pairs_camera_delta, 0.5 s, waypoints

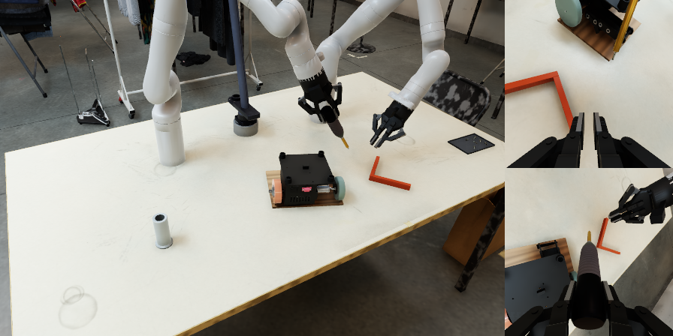R 225 -163 1133, 46 70 55, 88 -30 -36, 33. L 436 -97 1330, -52 80 28, -66 -59 46, 12. Camera 787, 1 -81 -59

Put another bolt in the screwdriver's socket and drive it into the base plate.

R: position x=-12 y=-31 z=-48 rotation rx=-6.4 ry=-5.0 rz=+6.6 grip=-10 | L: position x=+93 y=-10 z=+18 rotation rx=+8.8 ry=-23.0 rz=-29.6
